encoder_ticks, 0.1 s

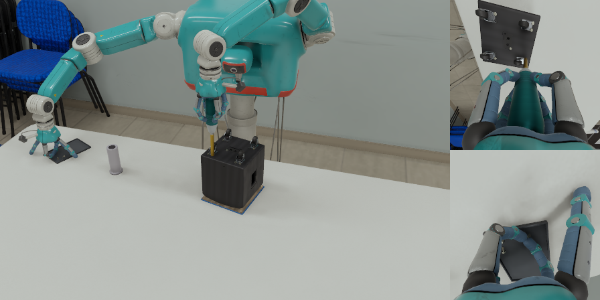R joints 19 76 -39 65 -93 65 -16, 354 -662 761, 0 0 -100, -100 -5 0, 0, tips 0 -5 110, 88 0 115, 0 6 110, -89 0 114. L joints 131 15 -126 67 -27 66 85, 488 -8 1069, 0 0 -100, 78 62 0, 26, tips 0 20 122, 20 0 122, 0 -20 122, -21 0 122. Torso joints 458. Base. Camera 1589 264 1693, -82 -17 -55, -20 98 -1
2260,2913,1603,2785,995,2784,1868,0,0,-5,110,88,0,115,0,6,110,-89,0,114,3534,2220,612,2805,1746,2802,3020,26,0,20,122,20,0,122,0,-20,122,-21,0,122,458,0,0,2048

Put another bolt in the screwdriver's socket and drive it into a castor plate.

2276,2919,1569,2782,1014,2772,1867,0,0,-1,107,83,0,119,0,-1,105,-83,0,118,3529,2216,611,2803,1746,2803,3020,11,1,-10,102,-22,2,85,2,21,88,19,2,89,457,0,0,2048
